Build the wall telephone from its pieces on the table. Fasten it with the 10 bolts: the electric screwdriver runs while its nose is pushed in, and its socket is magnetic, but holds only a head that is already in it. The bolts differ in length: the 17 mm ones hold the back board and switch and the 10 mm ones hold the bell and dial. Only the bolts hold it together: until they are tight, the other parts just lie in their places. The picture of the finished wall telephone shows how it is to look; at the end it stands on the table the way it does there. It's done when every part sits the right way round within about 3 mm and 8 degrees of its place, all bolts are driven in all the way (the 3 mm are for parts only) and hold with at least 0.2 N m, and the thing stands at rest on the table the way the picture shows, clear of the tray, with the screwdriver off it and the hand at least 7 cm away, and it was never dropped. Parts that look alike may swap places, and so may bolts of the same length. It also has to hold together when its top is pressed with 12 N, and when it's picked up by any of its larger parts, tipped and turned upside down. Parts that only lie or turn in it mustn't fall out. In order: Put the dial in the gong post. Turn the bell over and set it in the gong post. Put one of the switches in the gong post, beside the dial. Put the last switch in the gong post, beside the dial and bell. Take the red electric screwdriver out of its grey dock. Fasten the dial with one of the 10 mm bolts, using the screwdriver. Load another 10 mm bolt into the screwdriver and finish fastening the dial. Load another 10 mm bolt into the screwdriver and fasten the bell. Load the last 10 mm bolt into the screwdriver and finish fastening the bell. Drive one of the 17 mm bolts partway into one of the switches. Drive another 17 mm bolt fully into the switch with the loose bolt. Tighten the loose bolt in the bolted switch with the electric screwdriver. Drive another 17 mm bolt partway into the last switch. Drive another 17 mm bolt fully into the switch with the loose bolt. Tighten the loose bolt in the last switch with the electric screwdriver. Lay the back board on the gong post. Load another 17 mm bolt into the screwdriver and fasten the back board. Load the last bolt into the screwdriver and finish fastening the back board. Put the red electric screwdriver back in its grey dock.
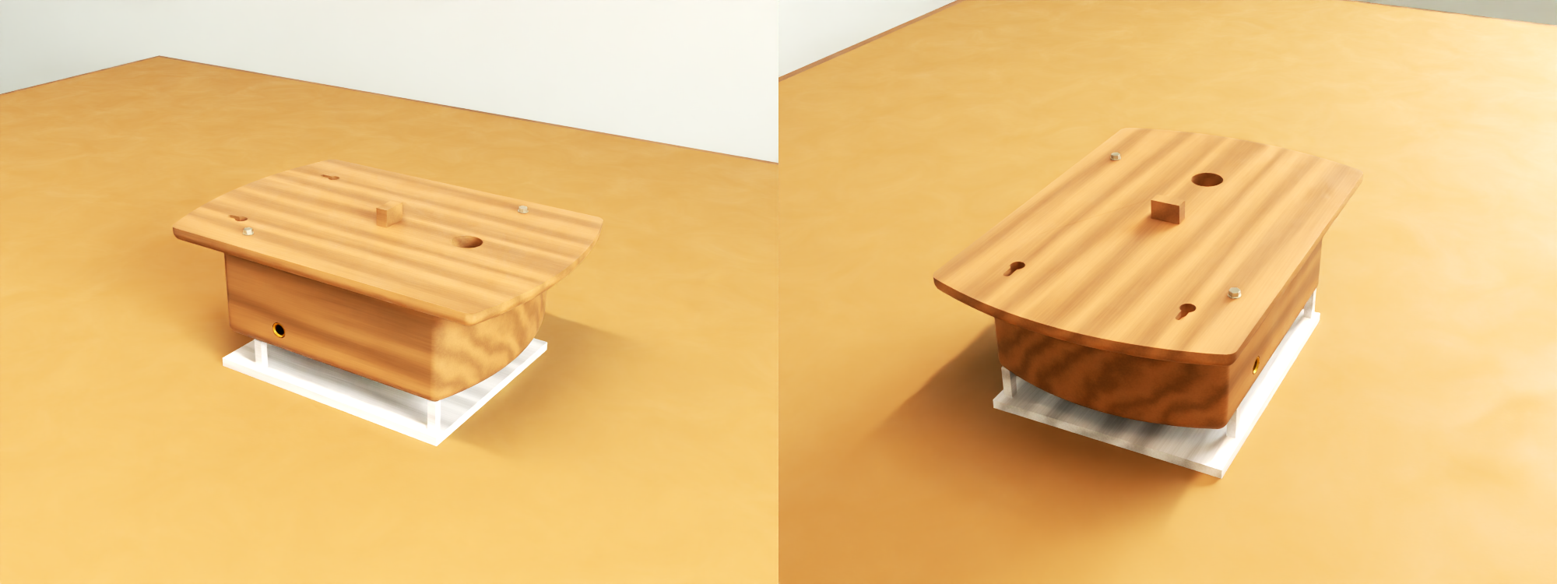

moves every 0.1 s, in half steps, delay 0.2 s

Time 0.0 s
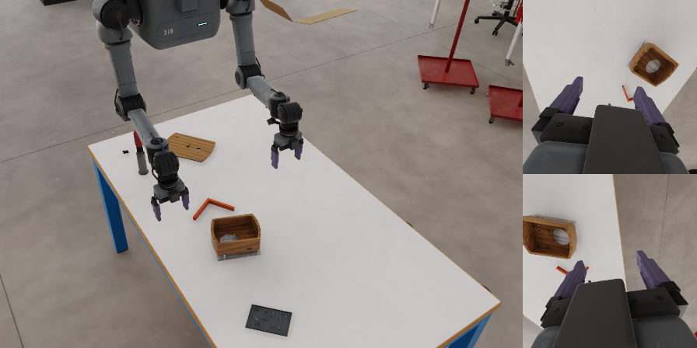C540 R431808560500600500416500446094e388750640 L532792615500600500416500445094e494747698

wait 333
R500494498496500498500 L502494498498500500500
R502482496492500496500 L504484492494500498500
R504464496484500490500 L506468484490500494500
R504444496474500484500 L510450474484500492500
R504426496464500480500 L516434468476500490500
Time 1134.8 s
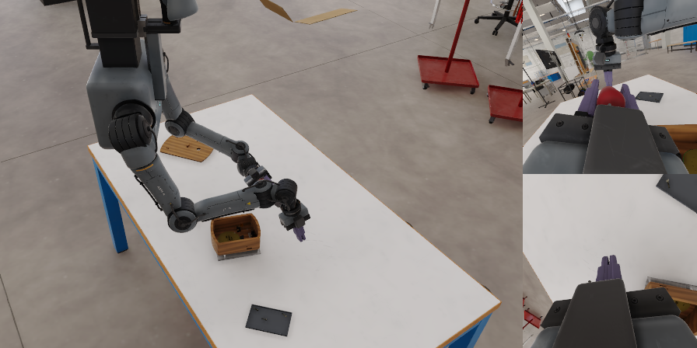C540 R547831556531595493416523451002e443795548 L516814597539482410422546457040e423798686

L499500498
R500500500
hold
hold
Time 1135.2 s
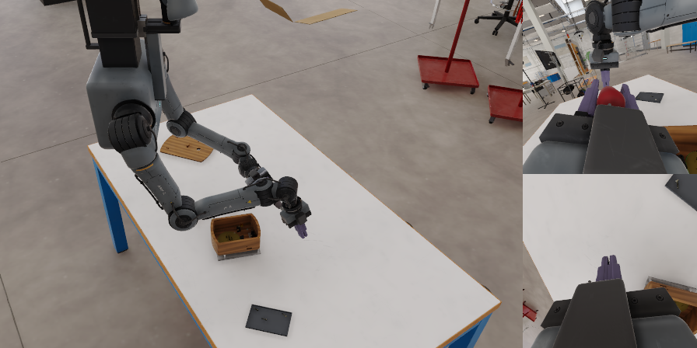C540 R547830557532595494418525448002e442795548 L517814597539482410423547457040e424798685

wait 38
L502498496
L506498490
L509498483
L509498483
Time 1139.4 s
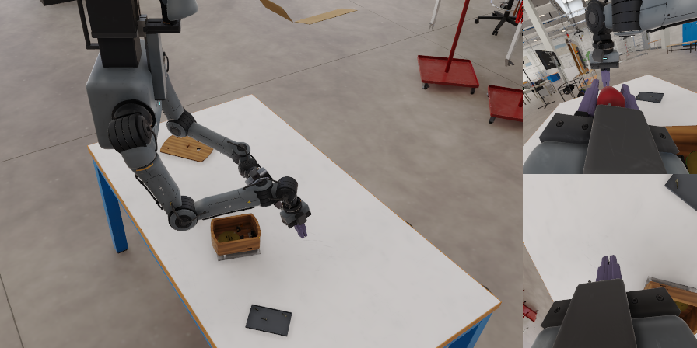C540 R547830557532595494418524449002e442795548 L517814596539482410423547457040e424798685

L508498486
R500498500 L507500492
L506502494
L504502495
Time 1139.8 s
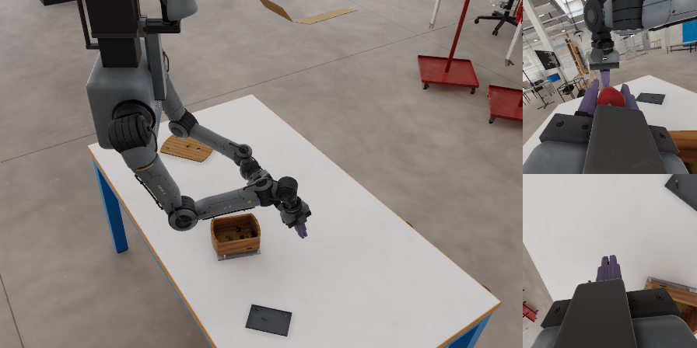C540 R547830557532595494418524449002e442795548 L519815593539482410423547457040e427798683

L504500495
L502498496
L502498496
hold
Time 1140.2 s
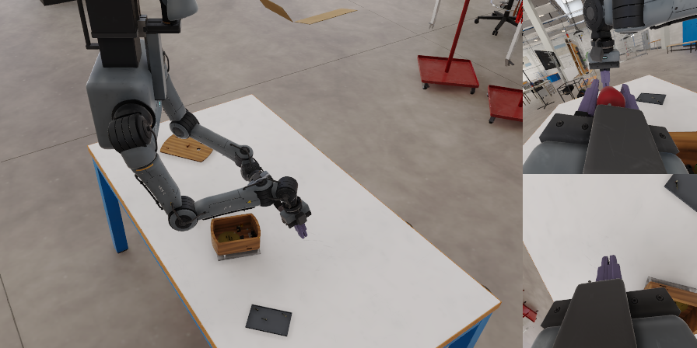C540 R547830557532594494418524449002e442795548 L520815592539482410423547457040e428797682

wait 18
L502498499
L504500502
L504502507
L499502503
L496502498
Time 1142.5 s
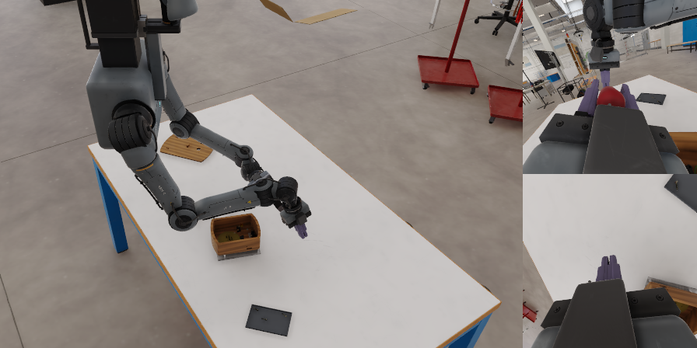C540 R547830557532594494418524449002e442795548 L520815592539482410423547457040e428797682

L498496497
L502490499
L505494504
L503504505
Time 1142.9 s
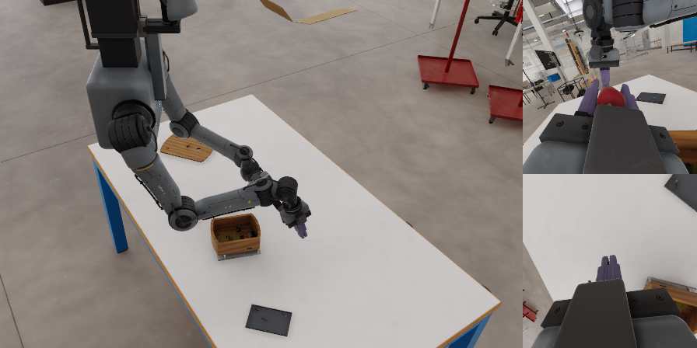C540 R547830557532595494418524449002e442795548 L519815592539482410423547457040e427797682

L499504498
L496498493
L500494496
L507494500
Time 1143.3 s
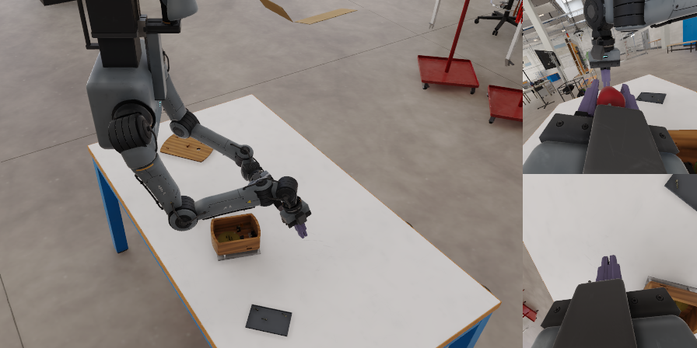C540 R547830557532595494418524449002e442795548 L520815593539482410423547457040e427797682

L506500503
L500504500
L497502495
L498496492
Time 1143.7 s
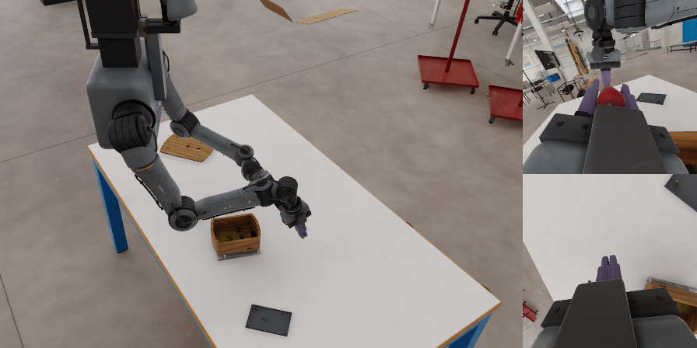C540 R547830557532595494418524449002e442795548 L520815593539482410423547457040e428797682

L502494496
L508496502
L505498501
L502500499
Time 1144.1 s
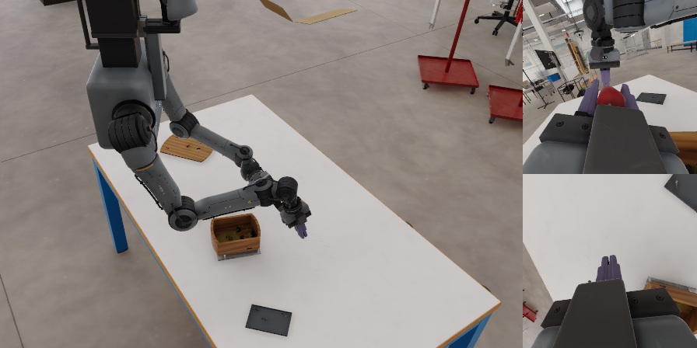C540 R547830557532594494418524449002e442795548 L520815592539482410422546457040e428797682

L498500497
hold
hold
hold
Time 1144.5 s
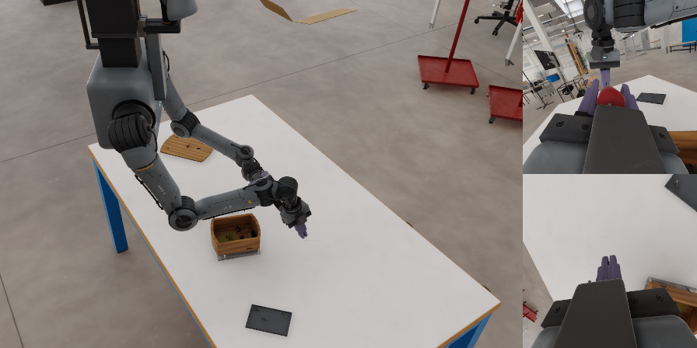C540 R547830557532594494418524449002e442795548 L520815592539482410423547457040e428797682

hold
hold
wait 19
L502498499496498505500
L504498500488494516500
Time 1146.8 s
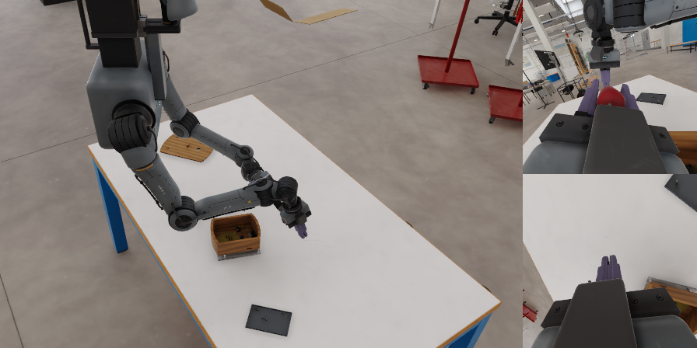C540 R547830557532594494418524449002e442795548 L520815592539482410423547457040e428797682

L506500499480492525500
L506500499477490529500
L506498499479490528500
R499500503 L504498500479490528500
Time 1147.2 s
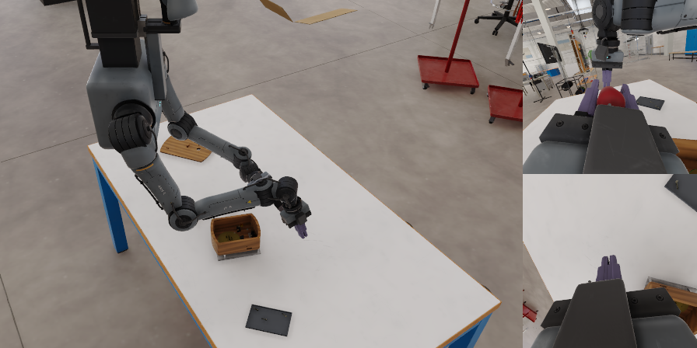C540 R547830557532594493418525449002e442795548 L521815592545478414419531450040e423799678

L504500502477490529500
R500498500 L505500501477490529500
R500498500 L504500500482492524500
L503500501492496514500e482502476
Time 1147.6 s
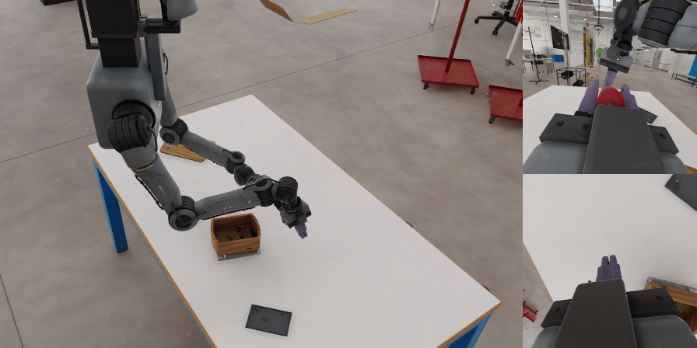C540 R547830557532595494418524448000e443795548 L522815593557477421419504441039e415801670

L503498501498498504500
R500500500
R500498500
R500500500
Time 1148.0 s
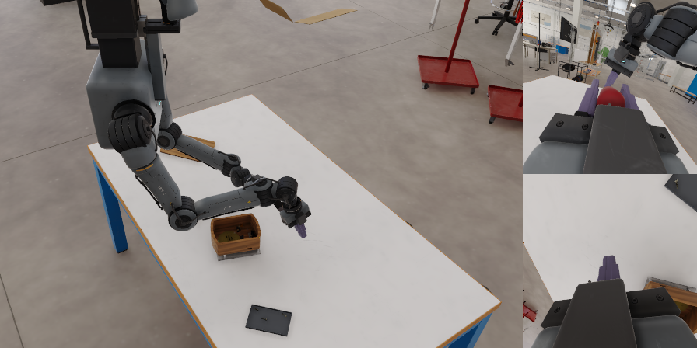C540 R547830557532595494418524448000e442795548 L522815593561477424421493439040e413801667

hold
L500498500
hold
hold
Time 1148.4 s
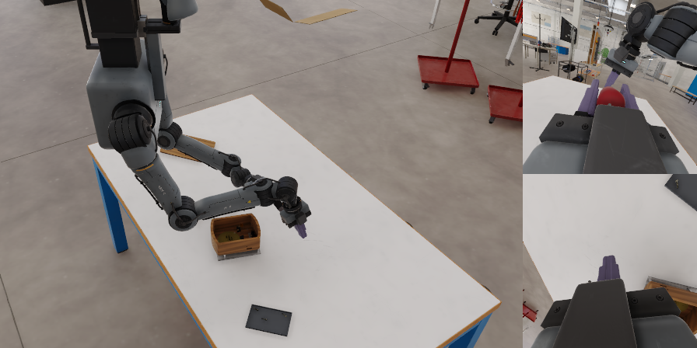C540 R547830557532595494418524449000e442795548 L522815593561477424421493439040e413801667

hold
hold
hold
hold
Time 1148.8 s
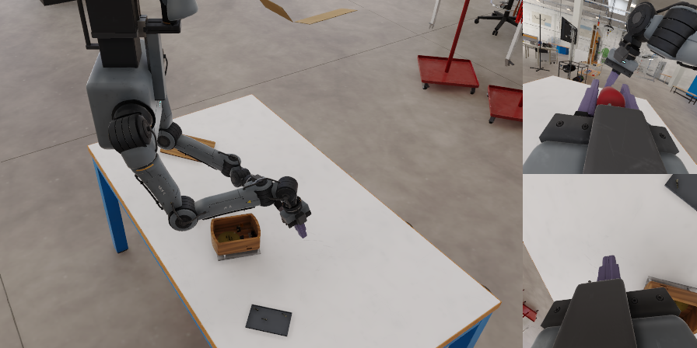C540 R547830557532595494418524449000e442795548 L522815593561477424421493439040e413801667

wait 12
R502500499500500500514
R502500499500500500507
hold
hold
hold
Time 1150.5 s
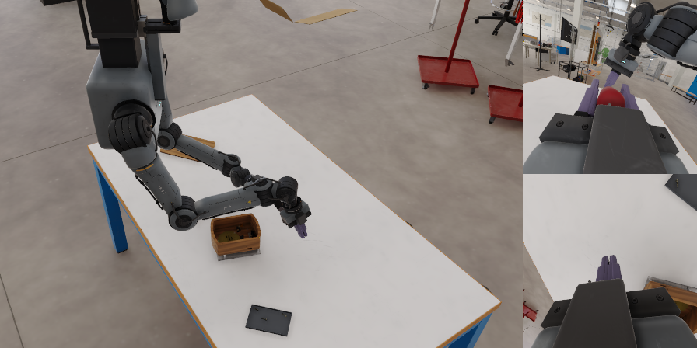C540 R547830557532595494418524449002e443795548 L522815593561477424422493438040e413801667

hold
hold
R496492500 L495496507
R492480502 L488492516
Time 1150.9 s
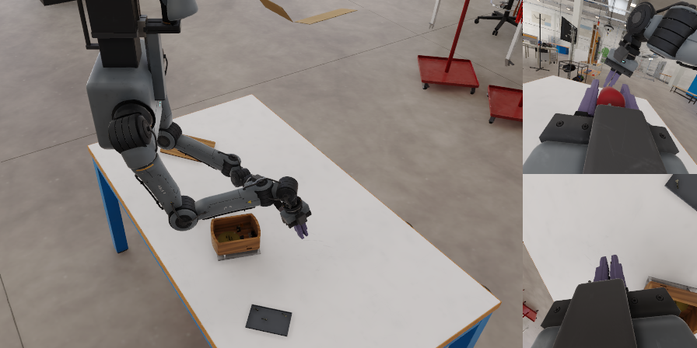C540 R547830557532595494418524449008e443795548 L522815593561477424421493439040e413801667

R490472503 L484492521
R489468504 L487490521
R493478504 L492492514
R498490501
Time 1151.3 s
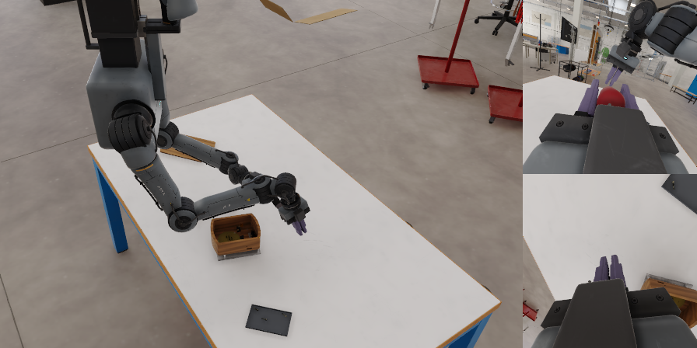C540 R545824558532595494418525448008e442795546 L519814597561477424421493439040e409801669

hold
hold
hold
hold
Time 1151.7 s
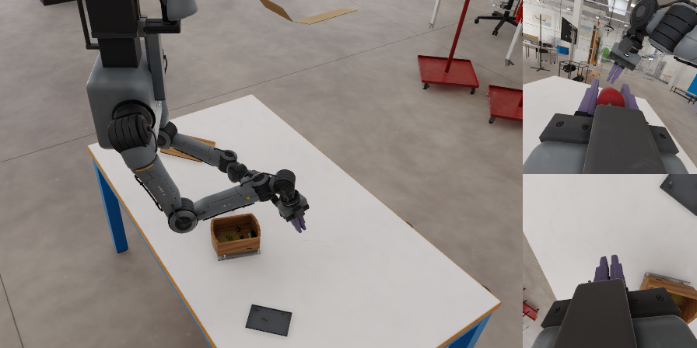C540 R545823558532595494418524449008e442795546 L519813598561477424421493439040e408802670

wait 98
R498502501 L500498500500500500500
R489504502497496499500 L501494497505500501500
R477508504494490497500 L500490493513498502500
R458516508493482495500 L498482489525496504500
R443524514489476493500 L498476485534494506500
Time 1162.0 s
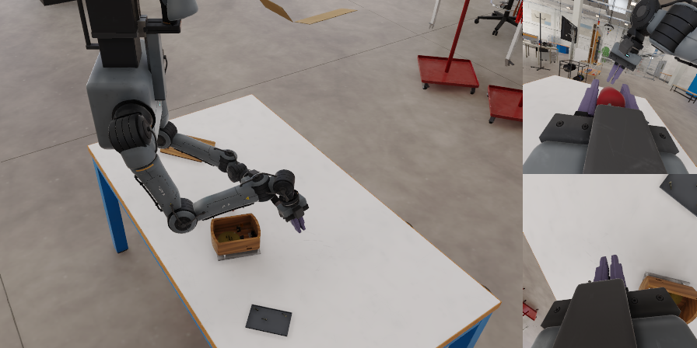C540 R543824558533594493419524446008e440796544 L519813597562480424422494438040e407802670

R431530517485470490500 L498472485542492508500
R422534517483466491500 L497470483545490511500
R419536516482466489500 L495468487547488514500
R421534515484466488500 L492470491546486515500
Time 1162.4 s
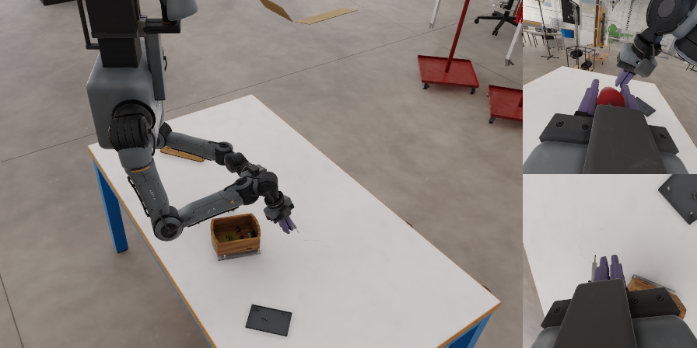C540 R530829561540591491433523429008e423799535 L519808594566507425425508434040e401802668

R422534517484464488500e444474407 L487472494545486518500
R422536522484464488500 L481478495543486523500
R421536523485464490500 L474486494538486529500
R419534524485466490500e532442410 L464494493532488535500
